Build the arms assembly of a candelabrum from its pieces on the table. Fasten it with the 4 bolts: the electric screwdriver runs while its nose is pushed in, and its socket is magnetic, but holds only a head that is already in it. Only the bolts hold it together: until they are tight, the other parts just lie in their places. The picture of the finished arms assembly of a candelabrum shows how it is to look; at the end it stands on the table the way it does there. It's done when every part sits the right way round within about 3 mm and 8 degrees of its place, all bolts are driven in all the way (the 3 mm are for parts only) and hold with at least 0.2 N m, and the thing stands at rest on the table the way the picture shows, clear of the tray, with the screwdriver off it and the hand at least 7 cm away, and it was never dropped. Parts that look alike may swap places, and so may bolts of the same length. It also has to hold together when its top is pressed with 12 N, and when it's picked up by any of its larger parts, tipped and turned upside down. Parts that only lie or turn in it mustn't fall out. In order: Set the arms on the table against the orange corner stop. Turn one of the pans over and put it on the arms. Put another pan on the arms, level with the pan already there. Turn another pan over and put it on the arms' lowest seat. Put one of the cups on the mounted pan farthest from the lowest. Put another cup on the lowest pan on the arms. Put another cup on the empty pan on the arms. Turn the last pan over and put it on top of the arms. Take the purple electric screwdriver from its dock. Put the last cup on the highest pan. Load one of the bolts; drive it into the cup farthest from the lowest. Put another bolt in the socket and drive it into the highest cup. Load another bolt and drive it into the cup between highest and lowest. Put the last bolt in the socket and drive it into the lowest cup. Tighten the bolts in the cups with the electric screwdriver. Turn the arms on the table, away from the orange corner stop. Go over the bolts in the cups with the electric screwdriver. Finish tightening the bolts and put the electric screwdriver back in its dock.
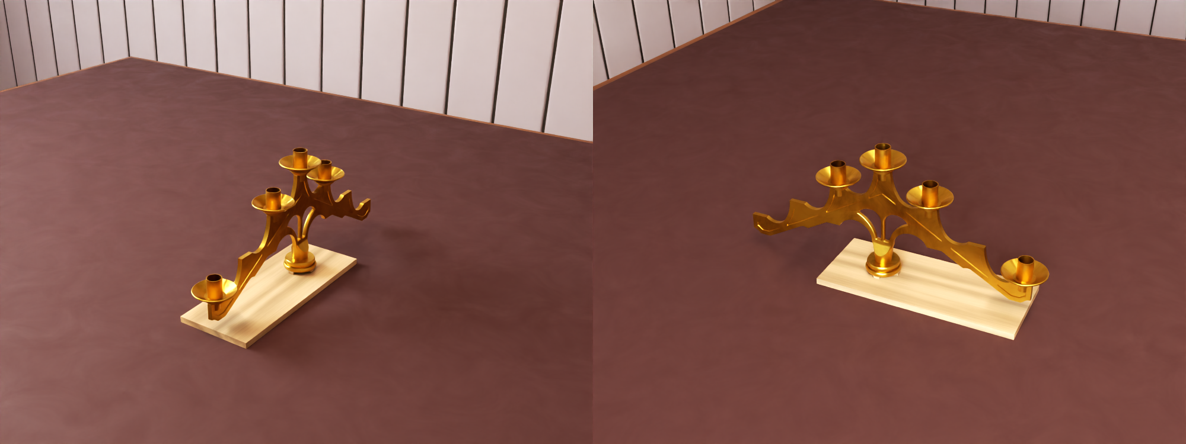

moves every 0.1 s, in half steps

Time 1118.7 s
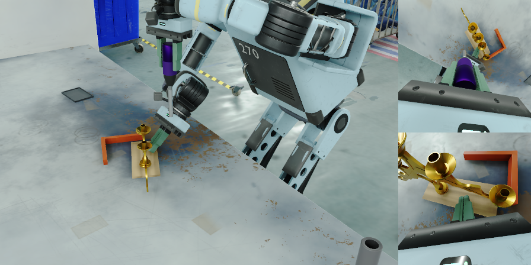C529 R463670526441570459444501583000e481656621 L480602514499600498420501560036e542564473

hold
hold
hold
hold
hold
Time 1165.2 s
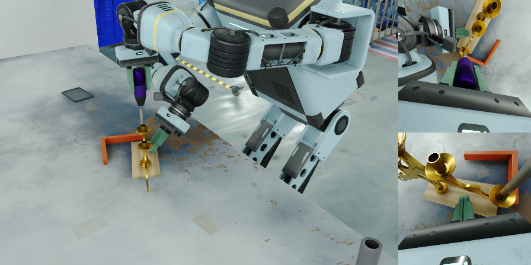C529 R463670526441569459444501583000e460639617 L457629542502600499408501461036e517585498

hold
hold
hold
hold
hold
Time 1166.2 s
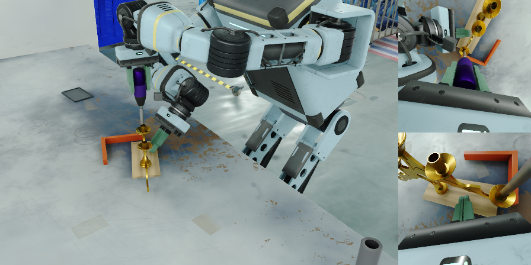C529 R463670526441569459444501583000e460639617 L457629542502600499408501461036e517585498

hold
hold
hold
hold
hold
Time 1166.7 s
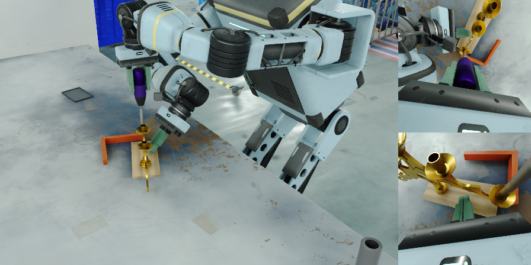C529 R463670526441569459444501583000e460639617 L457629542502600499408501461036e517585498

hold
hold
hold
hold
hold
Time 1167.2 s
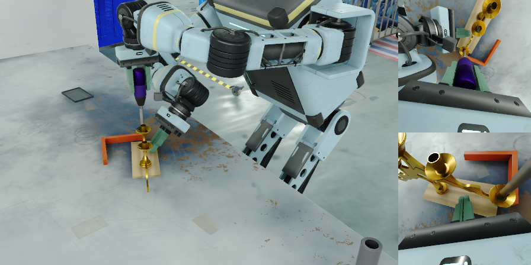C529 R463670526441569459444501583000e460639617 L457629542502600499408501461036e517585498

hold
hold
hold
hold
hold
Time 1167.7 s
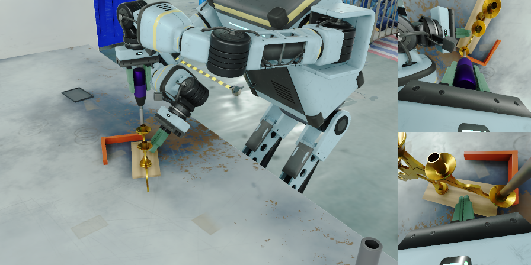C529 R463670526441569459444501583000e460639617 L457629542502600499408501461036e517585498

hold
hold
hold
hold
hold
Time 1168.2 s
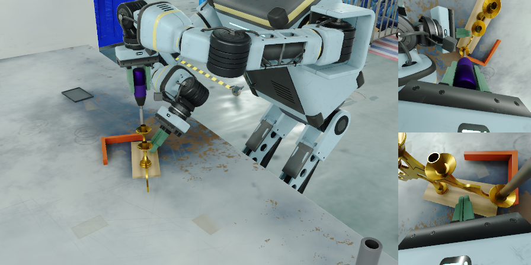C529 R463670526441569459444501583000e460639617 L457629542502600499408501461036e517585498

hold
hold
hold
hold
hold
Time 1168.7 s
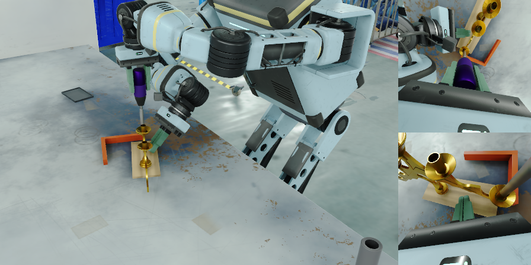C529 R463670526441569459444501583000e460639617 L457629542502600499408501461036e517585498

hold
hold
hold
hold
hold
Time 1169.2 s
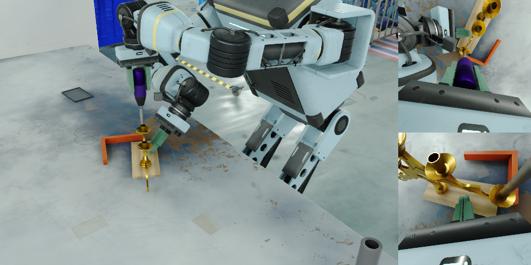C529 R463670526441569459444501583000e460639617 L457629542502600499408501461036e517585498

hold
hold
hold
hold
hold
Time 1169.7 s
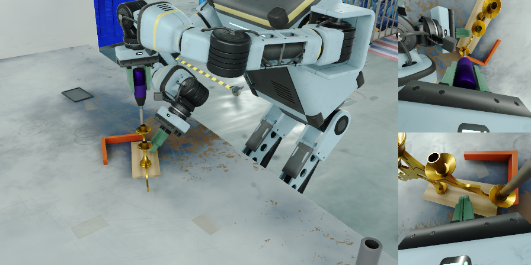C529 R463670526441569459444501583000e460639617 L457629542502600499408501461036e517585498

hold
hold
hold
hold
hold
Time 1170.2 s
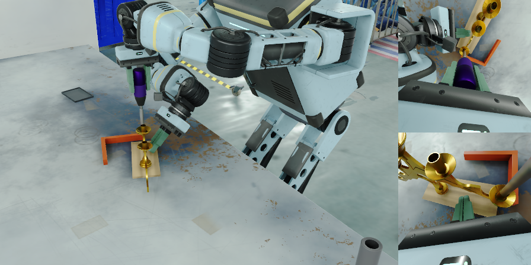C529 R463670526441569459444501583000e460639617 L457629542502600499408501461036e517585498

hold
hold
hold
hold
hold
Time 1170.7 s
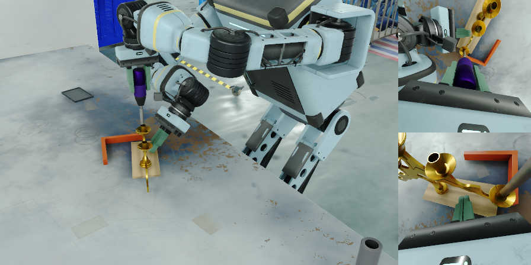C529 R463670526441569459444501583000e460639617 L457629542502600499408501461036e517585498

hold
hold
hold
hold
hold
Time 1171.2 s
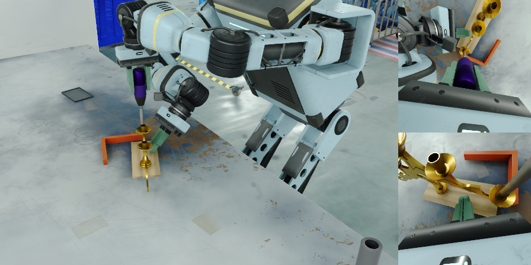C529 R463670526441569459444501583000e460639617 L457629542502600499408501461036e517585498

hold
hold
hold
hold
hold
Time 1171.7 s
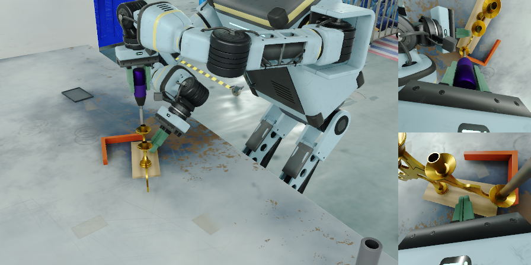C529 R463670526441569459444501583000e460639617 L457629542502600499408501461036e517585498

hold
hold
hold
hold
hold
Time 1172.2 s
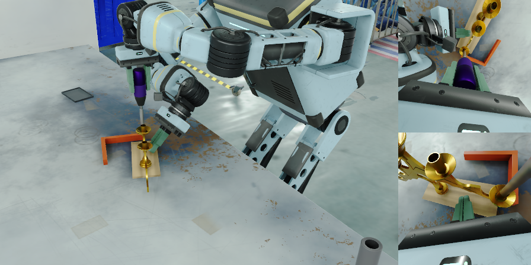C529 R463670526441569459444501583000e460639617 L457629542502600499408501461036e517585498

R499510504
R499506504
R501500502
R502496499
hold
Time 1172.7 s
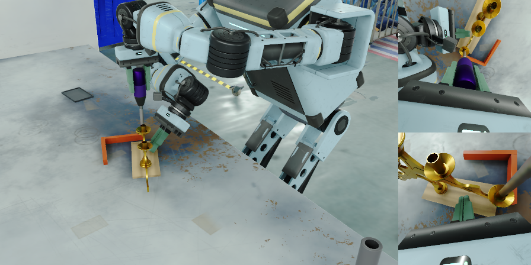C529 R463670527442571460444501583000e460639617 L456629542502600499408501461036e517585498

hold
hold
hold
hold
hold
